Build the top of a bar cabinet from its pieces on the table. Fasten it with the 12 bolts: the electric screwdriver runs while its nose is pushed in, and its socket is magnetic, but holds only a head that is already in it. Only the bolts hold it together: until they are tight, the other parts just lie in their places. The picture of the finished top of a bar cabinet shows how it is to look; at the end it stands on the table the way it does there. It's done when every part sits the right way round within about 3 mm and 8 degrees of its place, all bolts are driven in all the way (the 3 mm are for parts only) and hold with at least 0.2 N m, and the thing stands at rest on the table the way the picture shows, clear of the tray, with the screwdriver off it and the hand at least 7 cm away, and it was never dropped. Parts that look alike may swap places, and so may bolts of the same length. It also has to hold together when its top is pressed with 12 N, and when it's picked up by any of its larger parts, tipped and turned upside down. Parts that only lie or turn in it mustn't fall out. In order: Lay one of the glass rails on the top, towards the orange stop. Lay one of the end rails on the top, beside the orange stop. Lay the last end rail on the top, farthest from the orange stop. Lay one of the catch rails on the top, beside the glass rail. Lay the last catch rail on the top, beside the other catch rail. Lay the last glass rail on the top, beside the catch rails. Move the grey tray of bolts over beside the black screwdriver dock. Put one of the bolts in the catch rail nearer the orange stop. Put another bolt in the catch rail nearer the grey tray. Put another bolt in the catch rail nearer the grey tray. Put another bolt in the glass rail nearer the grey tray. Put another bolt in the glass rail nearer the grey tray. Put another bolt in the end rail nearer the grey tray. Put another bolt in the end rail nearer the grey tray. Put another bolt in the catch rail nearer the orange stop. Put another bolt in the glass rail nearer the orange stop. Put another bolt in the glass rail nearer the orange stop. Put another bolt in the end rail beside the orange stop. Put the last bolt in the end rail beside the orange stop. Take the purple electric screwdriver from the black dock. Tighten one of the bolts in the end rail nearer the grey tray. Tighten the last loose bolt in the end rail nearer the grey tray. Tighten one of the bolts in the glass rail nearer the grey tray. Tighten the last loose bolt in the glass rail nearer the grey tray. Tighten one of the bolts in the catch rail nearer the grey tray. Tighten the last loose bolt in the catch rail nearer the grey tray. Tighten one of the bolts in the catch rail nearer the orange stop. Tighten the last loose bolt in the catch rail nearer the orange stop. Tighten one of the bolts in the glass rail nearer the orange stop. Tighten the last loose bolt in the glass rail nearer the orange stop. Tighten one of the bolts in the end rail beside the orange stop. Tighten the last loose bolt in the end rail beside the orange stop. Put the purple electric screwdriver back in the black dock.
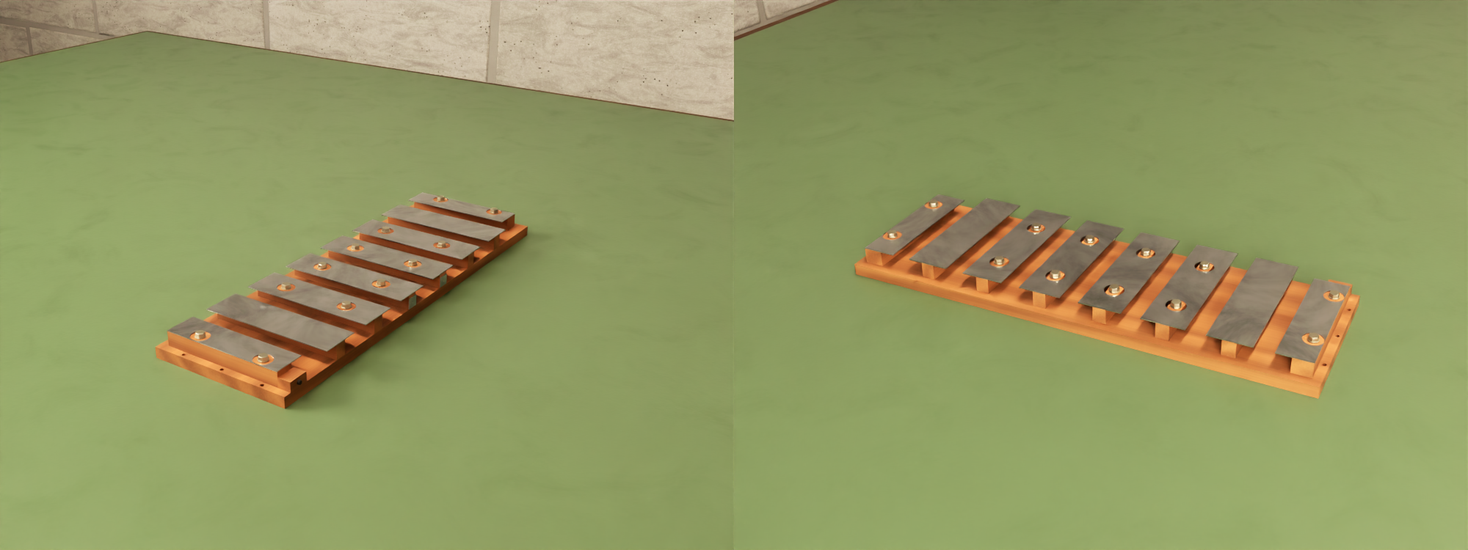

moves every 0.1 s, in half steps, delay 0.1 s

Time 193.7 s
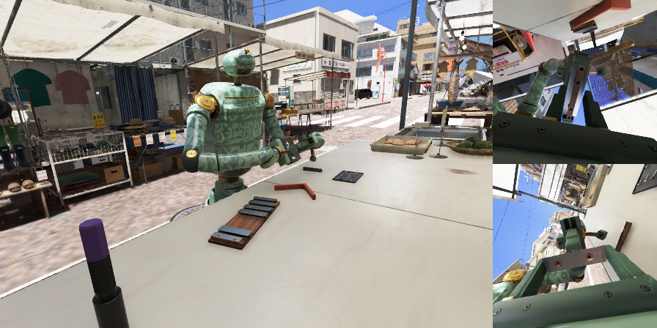C514 R551556542566500575538587467096e442553490 L549556540434500425565449443029e551578641

hold
L505498507
L511498513e502500506
L520498522
L530498531
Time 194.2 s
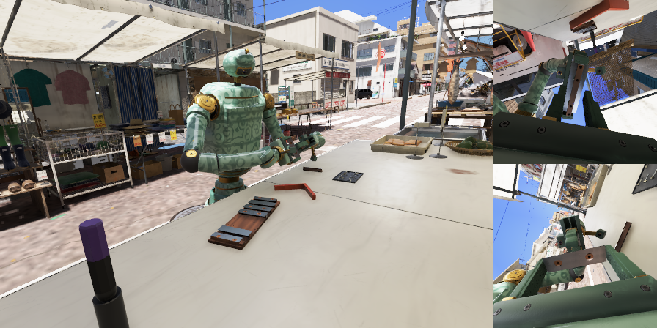C514 R551556542566500575537587467096e442553490 L552555543434500424565449443029e552578643

R497500499 L538498543
R493500494497500499500 L544498551502500499500
R486502480493498498500 L547496553507498495500
R479504468487498501500 L551494553512498491500
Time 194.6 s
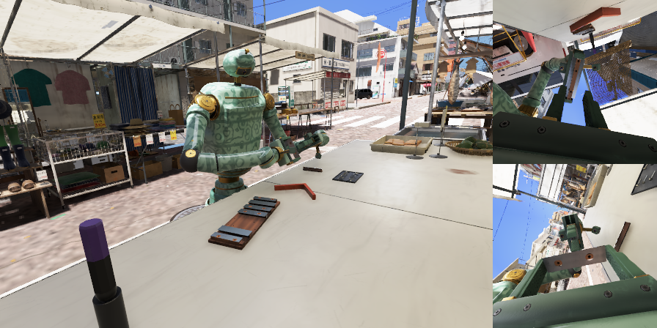C514 R549556539566502575538586465096e441552489 L562555554435503424565450443029e558575652

R472510451478498500500 L558494555522496485500e549464549
R466514436468496500500 L565494556531492479500
R462518425461496500500 L568494557535490475500
R459520417456494502500 L574498561540488471500
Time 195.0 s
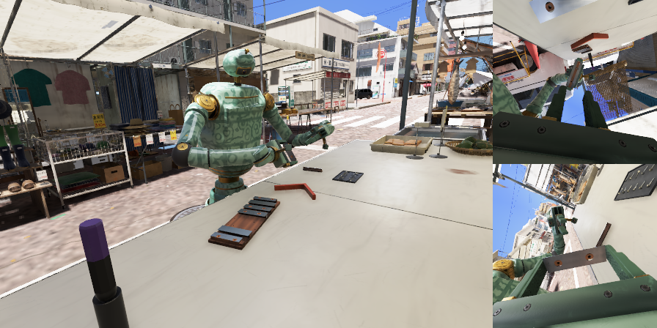C514 R542559526564519574539576447096e434543484 L576554566442529424561454436029e570565664

R459520417456492502500 L574500563541488469500
R458520415456490502500 L574500563541488469500
R457520412454488503500 L572506562541488469500e541428538
R456522410454486503500 L571512565542486471500
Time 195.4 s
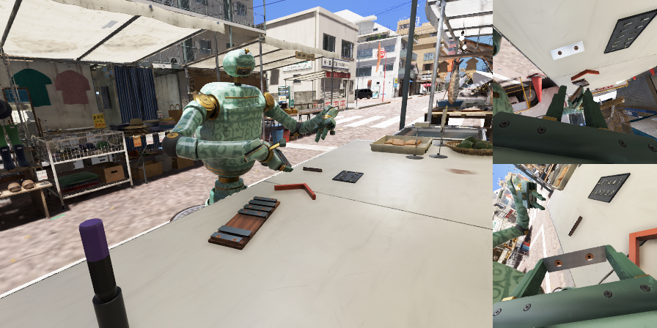C514 R534563509560541569542557429096e430535481 L591554578458560432558460429029e580551673

R457522412455482505500 L571516565541486469500
R455522412455482507500 L572518564541486469500
R455522412455480507500 L574522563540484469500e513460512
R455524412456478509500 L574524563539484468500
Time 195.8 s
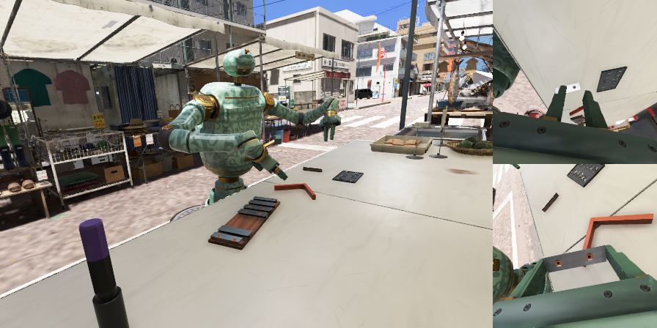C514 R522569486548568556552530420096e427527479 L609559594485588455558471424029e586535680

R455524412459478510500 L571530560539486468500
R454524411459476510500 L568534557538486470500
R455524408459474512500 L556528549531488475500
R456524410460472514500 L543520537522492480500
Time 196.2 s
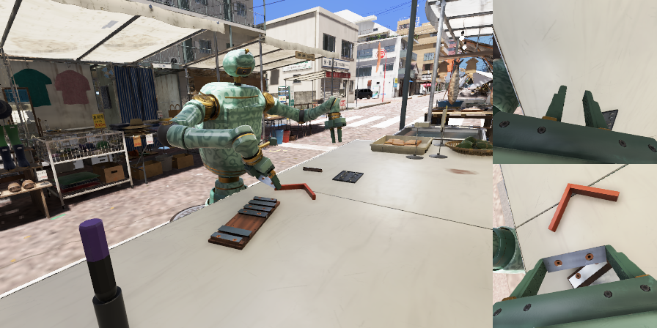C514 R512574466533586539564510424096e429524478 L624565607509598480561479423029e588531680

R457524412461470515500 L526514522515494488500
R457522412464470517500 L510506509
R457522414464470518500 L503500501501500497500
R459522413464470518500 L500500500
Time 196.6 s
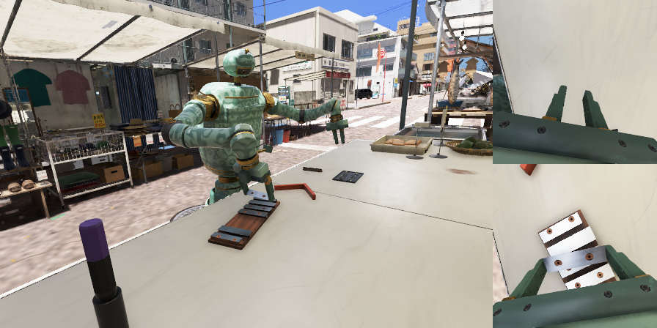C514 R502579447515597520580500440096e434523477 L628567610515598487561480424029e588531680

R460520421471472518500
R467518431474476517500
R476514449481482512500
R486508469488488507500
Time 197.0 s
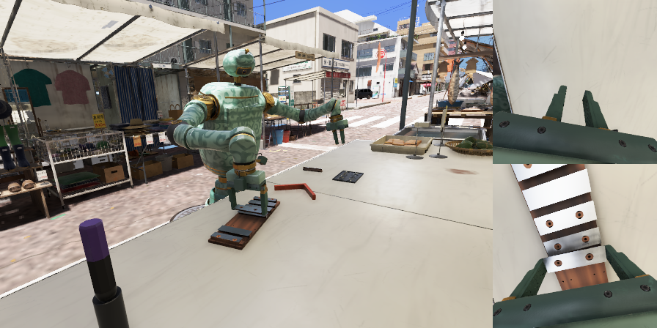C514 R494583432501600503589500455096e438524476 L628567610516598487561480424029e588531680

R492504486493494505500
hold
R500500500
hold
hold
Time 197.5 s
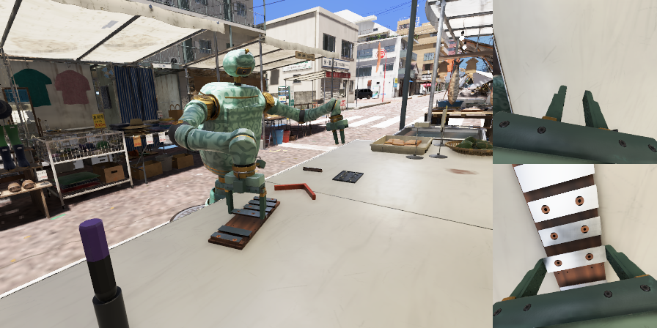C514 R494584430499600500590501457096e439524476 L628567610516598487561480424029e588531680

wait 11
R500502500
R501508497499500498500
R502510499
R503508501
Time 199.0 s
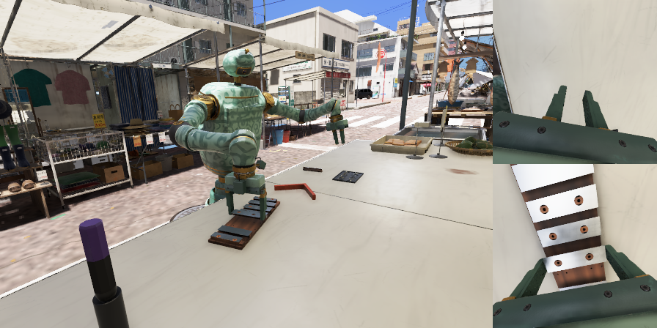C514 R494585429500600500590500457096e439525477 L628567610516598487561480424029e588531680

R501508502
R498510501
R500510500
R500508500
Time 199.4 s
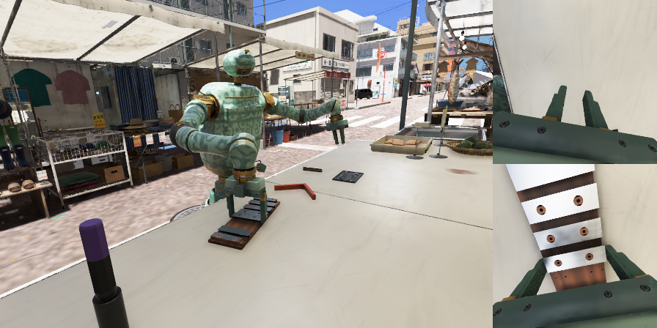C514 R494587429500600500590500457096e440526477 L628567610516598487561480424029e588531680

R498508501
R498512501
R500510500
hold
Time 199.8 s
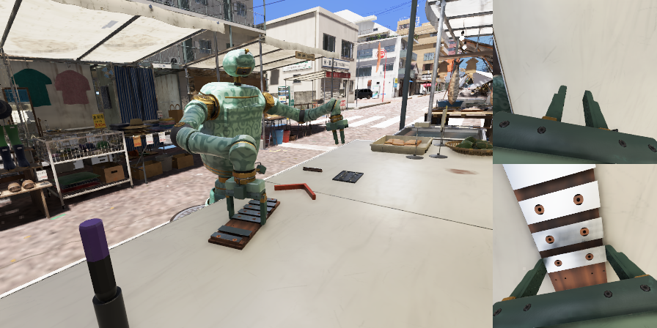C514 R494588429500600500590500457096e440526477 L628567610516598487561480424029e588531680

hold
hold
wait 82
R500506500
R500500500499500498514
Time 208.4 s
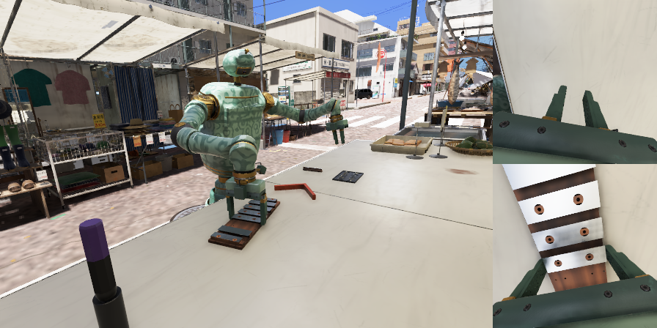C514 R494588429500600500590500457096e440526477 L628567610516598487561480424029e588532680

R500498500499500498509
hold
R499494503500500500500 L494498496
R498488501 L489500487501500502509
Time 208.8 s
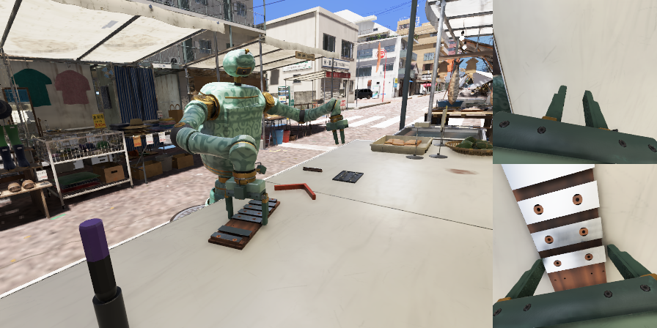C514 R494588429500600500590500457105e439526477 L628567610516598487561480424029e588532680

R498478501 L477500475499498503500
R501466502 L464498463497496503516e506514478
R500456506499494498500 L449494451496496506500
R500454511499488498500 L439496442497496508511
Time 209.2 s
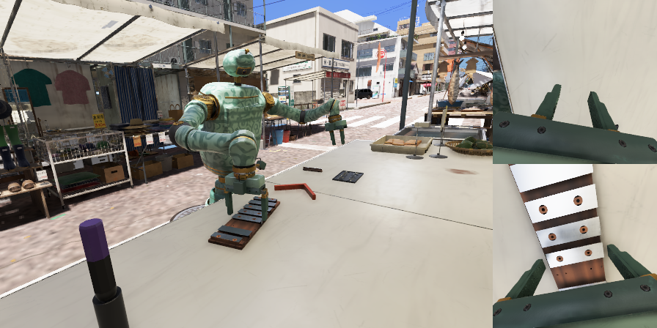C514 R494583429500600500590500457105e439524476 L623567604514598486563480425046e589533676

R499454520497478497500 L437496439497496508500
R499458530494466496500 L436496437495496509511
R498466539493458494500 L436496437495496509500
R499472546493454494500 L436496437495496509515e508516445
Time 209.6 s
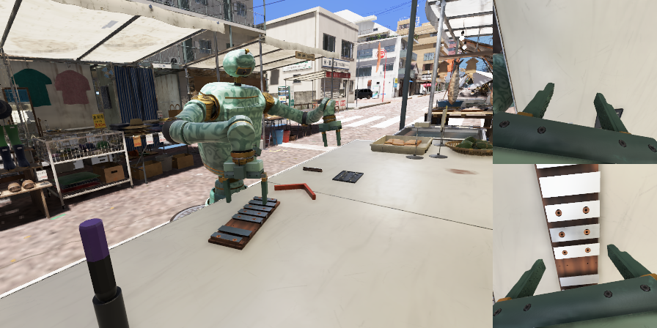C514 R494573435503600496597496477105e430520477 L608566589508598483567482428068e593535665

R499480546491452495500 L436498437494494511500
R500486545490452495500 L435500438494494513520
R500488545490452495500 L433506438492494514500
R500490545490452497500 L435512438491492516507
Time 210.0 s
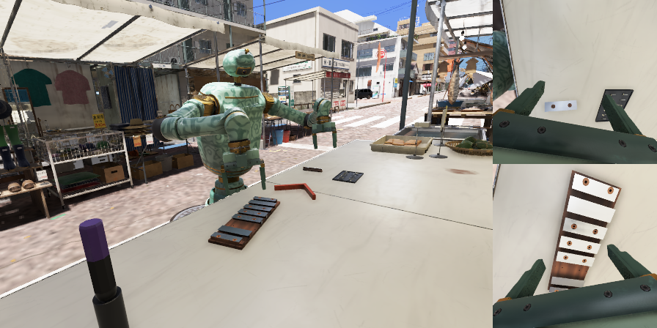C514 R494569444509599491599492510105e423519478 L595566576502598480571484431103e594538655

R501494540490458497500 L440522440492490518500e485536452
R499498535490464497500 L444532445491488521500
R497500525493474498500 L455540456490488523500
R498498516496484500500 L466542468490488523500
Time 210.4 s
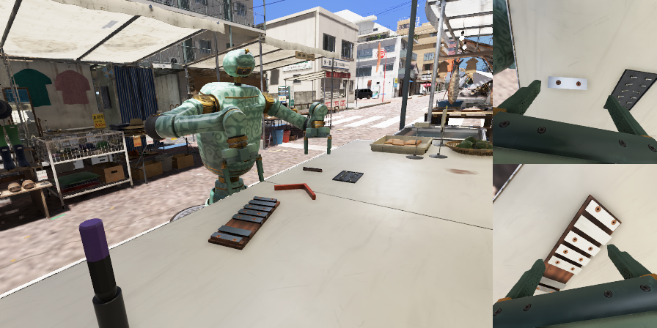C514 R494567453515598486589493544105e416517480 L580572562489596473579492439110e590547644

R501498508498492501500 L479538480493490520500
L490530491494494513500
L497518497497496508500
Le490512502
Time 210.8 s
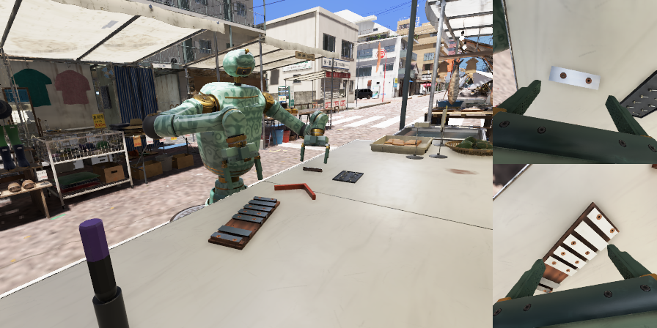C514 R494567454515598486587494549105e415517480 L576580558478592468583500444110e586553644

hold
R499500503
hold
hold
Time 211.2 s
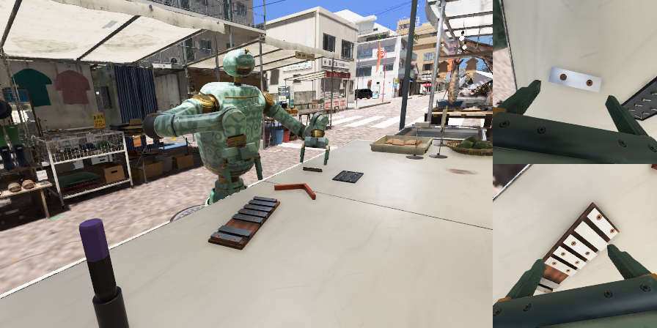C514 R494567455515598486587494549105e415517480 L576580558478592467583501444110e585554644

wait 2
L500500500
L500506500
L498512501
L496518501
L496522500497500499500
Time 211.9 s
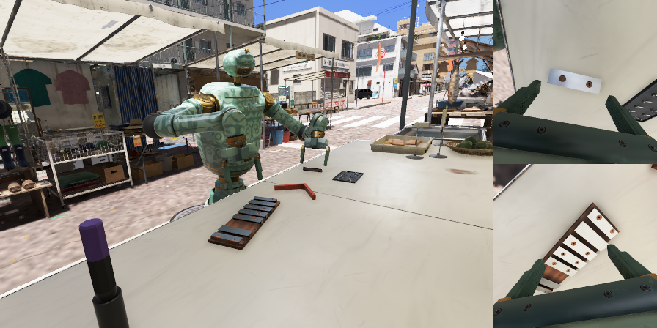C514 R494567455515598486587494549105e415517480 L576582558478592467583500444110e584555644

L498524501
L498522501
L500516500
L500510500
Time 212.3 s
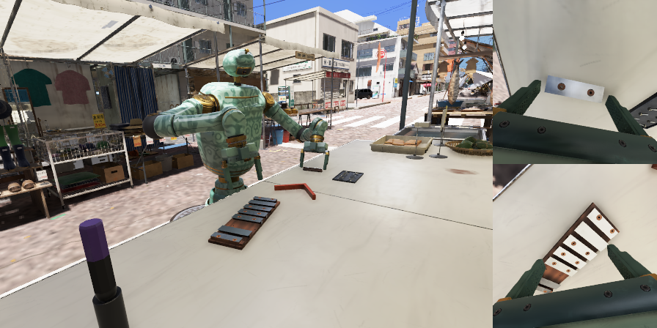C514 R494567455515598486587494549105e415517480 L575587557478592466583500444110e581558645

hold
hold
L501500502500500500460
L501500502500500500460
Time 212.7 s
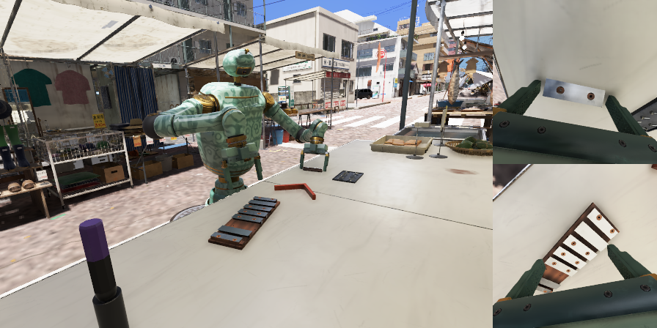C514 R494567455515598486587494549105e415517480 L575588557478592466583499444110e581558645

L498500501500500500460
L498498501500500500490
L498498501500500500490
L500500500500500500490
L500500500
hold
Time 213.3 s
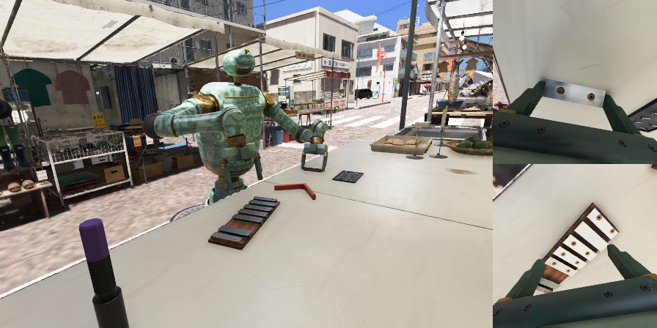C514 R494567455515598486587494549105e415517480 L575588557478592466583500444096e581558645

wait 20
L500494500
L500488500
L498476501
L498466501
L499462503502500499500
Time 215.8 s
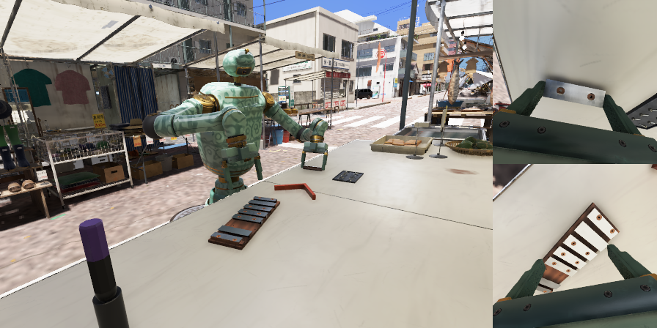C514 R494567455515598486587494549105e415517480 L575585557478592466583499445096e583556645

L499464503
L500470500
L500480500
L500488500
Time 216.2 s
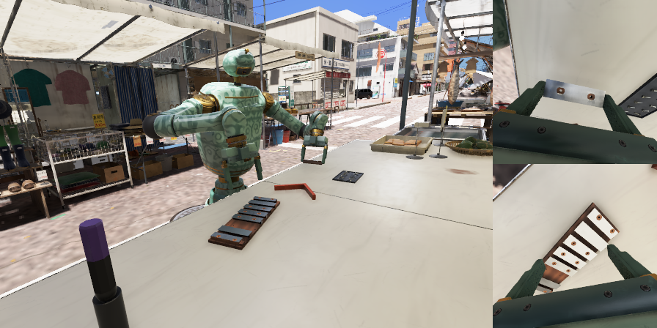C514 R494567455515598486587494549105e415517480 L575578558478592467583500445096e586552644

hold
hold
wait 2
B500500499
B501498493
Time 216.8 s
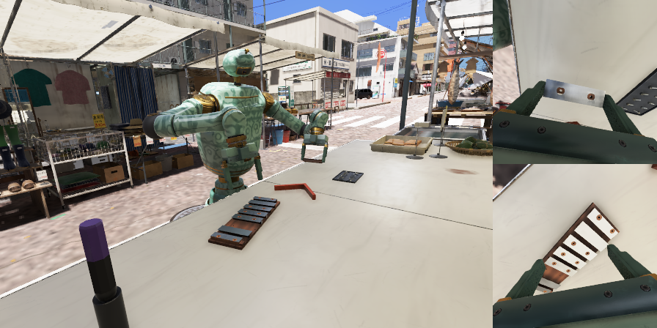C514 R494567455515598486587494549105e415517481 L575577557478592467583500444096e587551643

B502495482
B503493471
B504491460
B504488450
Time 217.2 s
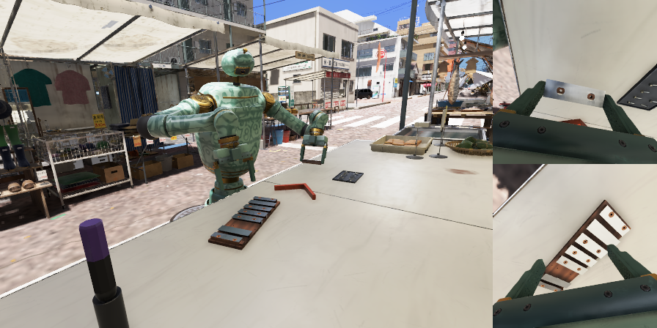C514 R482567451514598485590494543105e403517482 L570577548476592469579500439096e588552630

B505486443
B506484436
B506482430
B507481426
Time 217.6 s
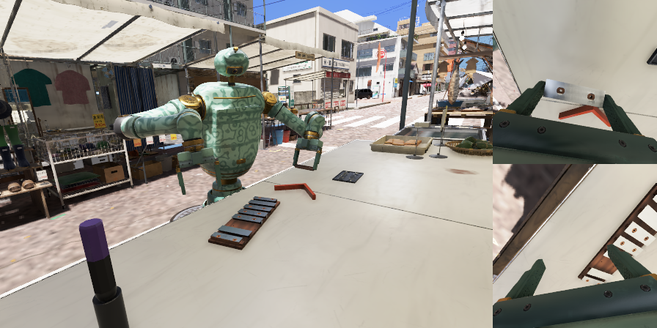C514 R449567444511598482597494525105e375517490 L554577523471592474567500425096e585551599

B507481424
B507481423
B507481424
B506482427
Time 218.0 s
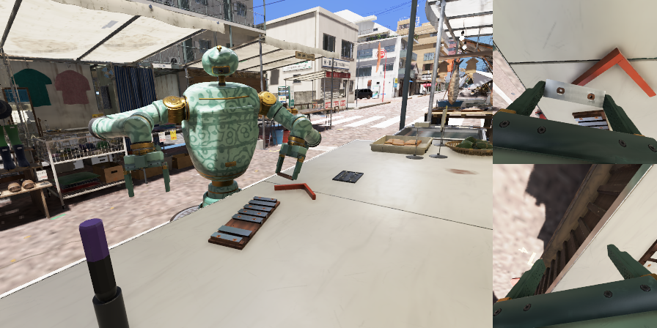C514 R406567444507598480600494502105e345517506 L526577496465592481547500412096e574551562

B506483433
B506484438
B505487447
B504489456
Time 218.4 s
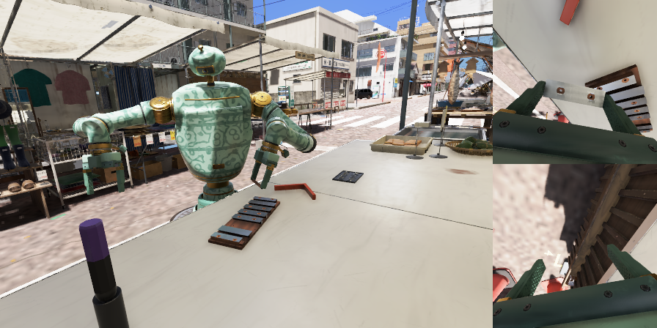C514 R373567451503598479598493484105e328517520 L501577481463592488530500405096e563551541

B503491465
B503494476
B502497487
L503500501
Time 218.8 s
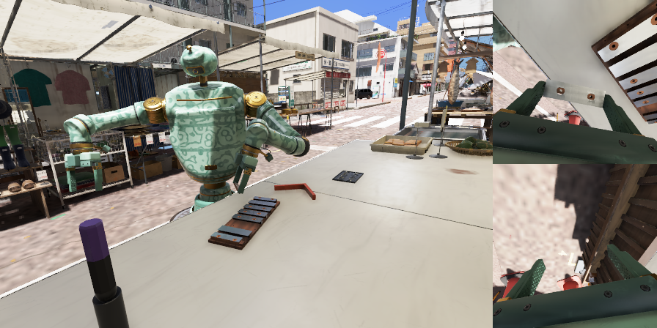C514 R353567459501598479596493473105e316517533 L483577473462592492519500402096e552551526

hold
hold
hold
hold
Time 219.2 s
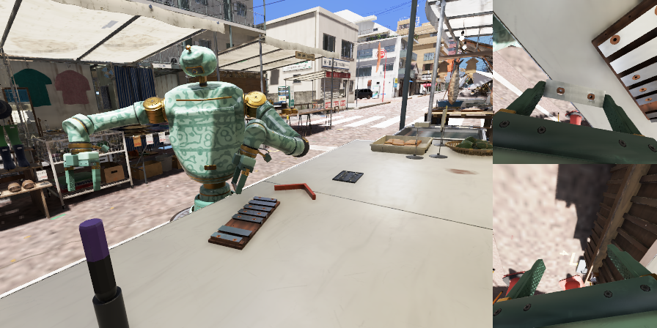C514 R353567459501598479596494472105e316517533 L483577473461592492519500402096e552552526

hold
hold
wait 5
L501498497497504499500
L501498491495510498500
